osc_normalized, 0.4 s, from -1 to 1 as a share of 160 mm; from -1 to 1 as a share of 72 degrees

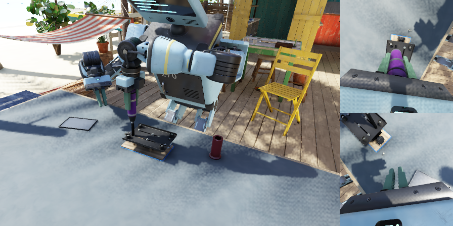R 446 -203 121, 28 47 -84, 86 -51 0, 11. L 501 0 192, 0 -5 -100, -100 0 0, 33. Base. Camera 1107 476 566, -78 -40 -47, -47 88 4

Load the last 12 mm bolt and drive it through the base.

[0.000, 0.000, 0.000, 0.000, 0.000, 0.000, 0.80, -0.003, -0.003, 0.005, 0.000, 0.000, 0.000, 0.99, 0.000, 0.000, 0.000]
